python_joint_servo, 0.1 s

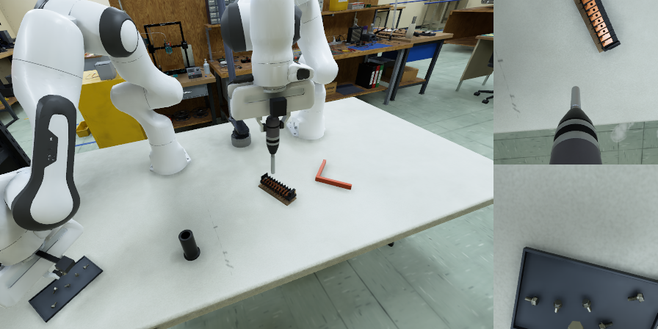R joints -5 30 -26 121 32 40 71, 539 -643 840, 0 13 -99, 81 -58 -8, 3. L joints -81 -19 117 105 18 67 25, 508 -44 1097, 0 0 -100, 9 100 0, 35. Camera 993 -253 1360, -78 21 -59, 31 95 -7
right.servo_j([-0.084, 0.526, -0.461, 2.107, 0.550, 0.699, 1.246])
right.gripper.move(0.003)
left.servo_j([-1.411, -0.326, 2.038, 1.836, 0.313, 1.172, 0.433])
left.gripper.move(0.035)

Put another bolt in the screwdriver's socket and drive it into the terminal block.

right.servo_j([-0.073, 0.434, -0.418, 2.170, 0.572, 0.785, 1.211])
right.gripper.move(0.000)
left.servo_j([-1.409, -0.323, 2.036, 1.837, 0.311, 1.172, 0.434])
left.gripper.move(0.000)
